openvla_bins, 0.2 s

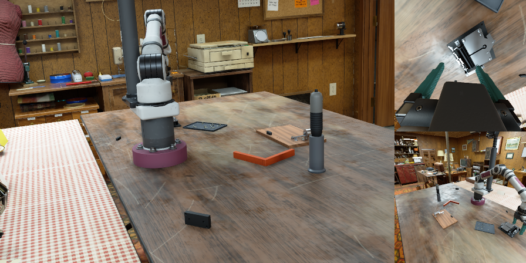R -149 -97 1978, -4 98 19, -36 17 -92, 80. Camera 450, -7 -97 -25

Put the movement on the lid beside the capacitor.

127 128 127 117 102 118 254
